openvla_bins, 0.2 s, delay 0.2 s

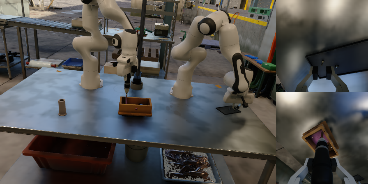R -63 -89 1365, -7 91 40, 46 -32 83, 34. L 689 104 1557, -7 90 44, -100 -4 -9, 16. Camera 1460, 9 -91 -40

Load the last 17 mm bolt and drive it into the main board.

128 127 128 128 128 128 78 127 133 132 128 133 130 41
